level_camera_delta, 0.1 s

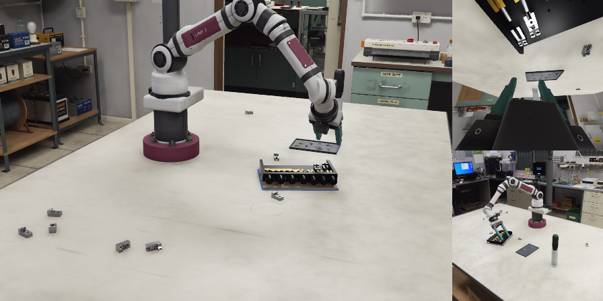R 295 447 1396, 25 71 66, -89 -11 45, 47. Camera 532, 0 33 94, 100 -1 0

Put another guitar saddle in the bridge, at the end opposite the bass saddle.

R513498551497492502499
